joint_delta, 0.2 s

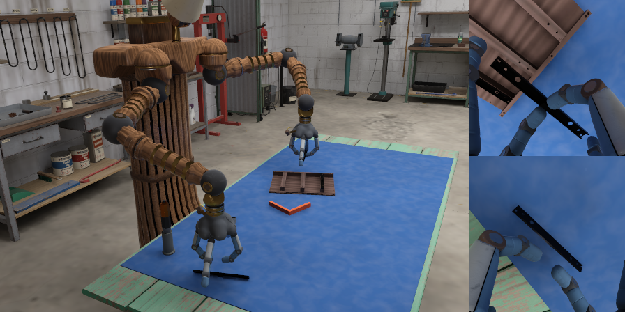R joints 72 85 -107 75 89 -73 -13, 656 -666 65, 0 0 -100, 96 30 0, 27, tips 0 -23 162, 146 0 157, 0 23 163, -146 0 157. L joints 60 98 -114 119 86 -65 73, 571 309 110, -1 0 -100, -97 -26 1, 10, tips 0 14 163, 122 0 174, 0 -15 163, -122 0 174. Torso joints 305. Base. Camera 1345 -1688 866, -48 81 -33, 86 50 -3

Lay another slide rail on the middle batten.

R501502501502502499500500t500500500i500500501m500500500r501500501 L440492512475510493555490t500497498i500500500m500505497r500500500 T498 B500500500
